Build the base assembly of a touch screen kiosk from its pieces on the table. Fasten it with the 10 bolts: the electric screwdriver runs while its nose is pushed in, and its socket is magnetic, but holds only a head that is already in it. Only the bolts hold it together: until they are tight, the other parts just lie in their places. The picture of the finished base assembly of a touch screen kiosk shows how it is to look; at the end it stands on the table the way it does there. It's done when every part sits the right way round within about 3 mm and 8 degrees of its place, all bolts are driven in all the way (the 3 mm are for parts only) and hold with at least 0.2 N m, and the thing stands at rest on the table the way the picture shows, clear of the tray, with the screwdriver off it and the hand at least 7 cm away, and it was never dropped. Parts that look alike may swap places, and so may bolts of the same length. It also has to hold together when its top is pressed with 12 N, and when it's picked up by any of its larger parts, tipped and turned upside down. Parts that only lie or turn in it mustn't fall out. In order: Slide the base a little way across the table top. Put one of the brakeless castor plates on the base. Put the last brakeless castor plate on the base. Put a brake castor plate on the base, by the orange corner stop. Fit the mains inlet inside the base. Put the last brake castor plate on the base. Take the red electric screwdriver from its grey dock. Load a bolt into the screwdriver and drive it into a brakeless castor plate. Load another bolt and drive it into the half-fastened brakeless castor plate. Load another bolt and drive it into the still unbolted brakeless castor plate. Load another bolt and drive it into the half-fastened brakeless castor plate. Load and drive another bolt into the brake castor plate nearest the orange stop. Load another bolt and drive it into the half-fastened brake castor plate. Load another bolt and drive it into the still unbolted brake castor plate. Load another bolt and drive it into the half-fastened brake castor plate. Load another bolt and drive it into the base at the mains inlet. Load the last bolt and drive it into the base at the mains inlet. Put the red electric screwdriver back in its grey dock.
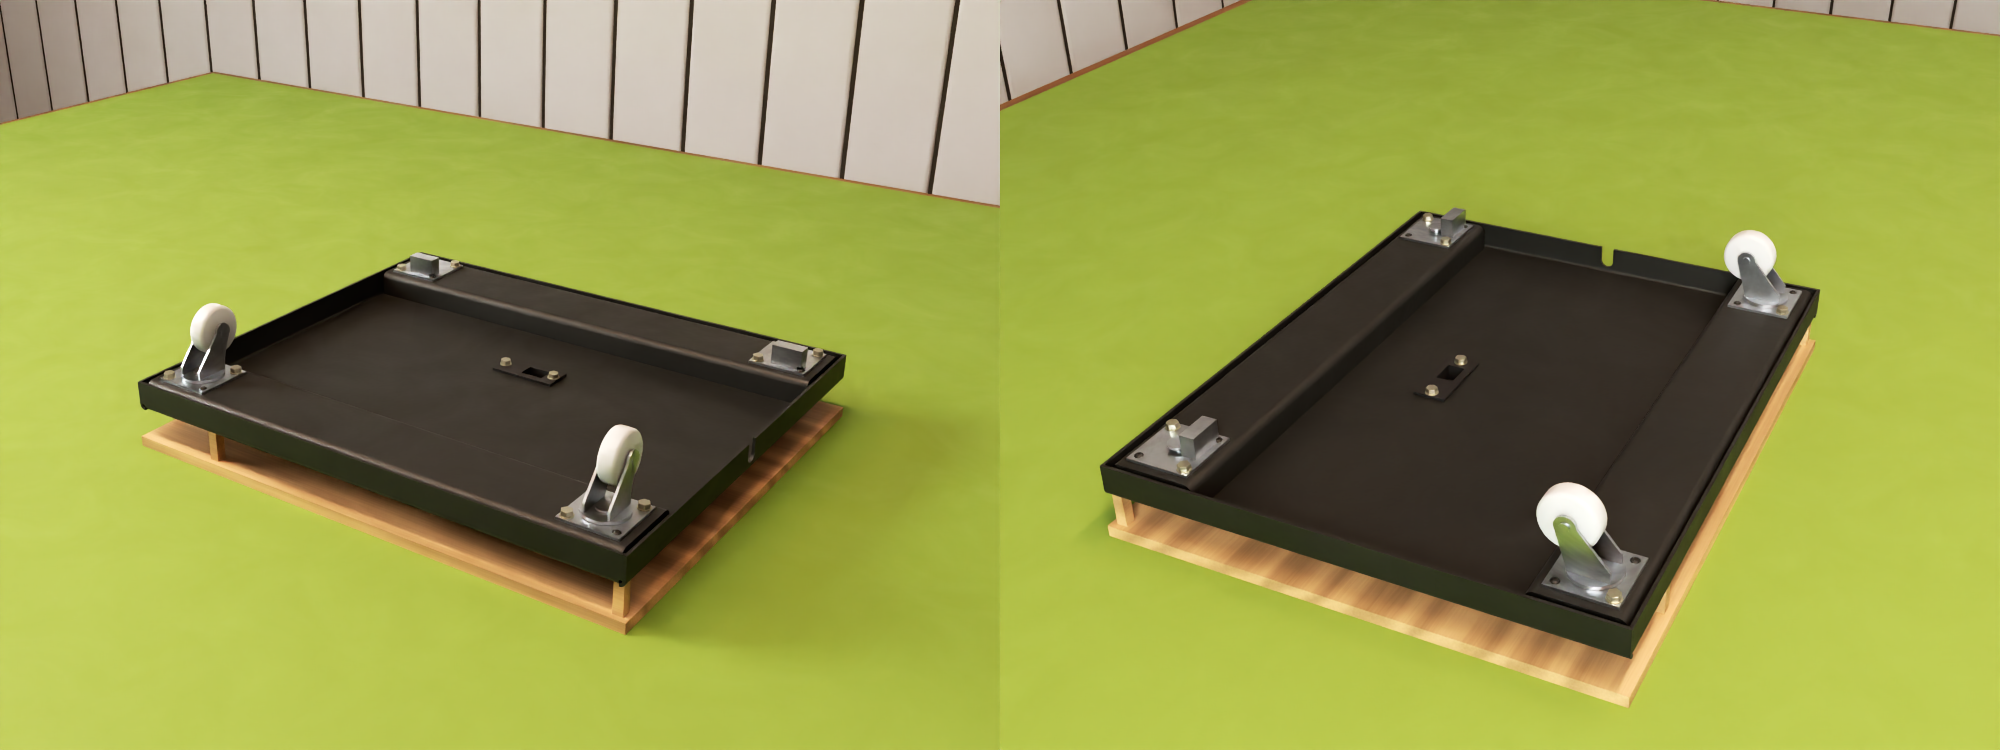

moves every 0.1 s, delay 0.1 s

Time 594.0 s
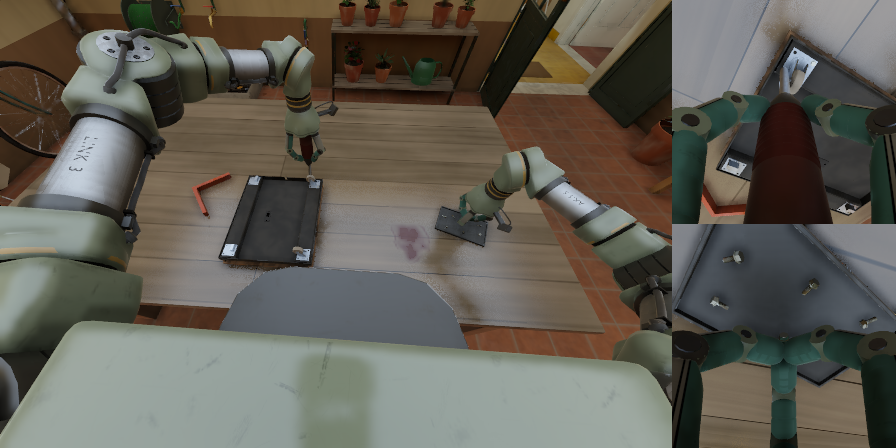C558 R598645349497599511404494529000t500492631i507504631m494504631e626582277 L477612383502600499584498446026t500522645i517490645m482491645e431537330

Lt501477488
Ri497498498 Lt501477488
Rm503498498 Lt501477488
Lt501477488
Lt501477488
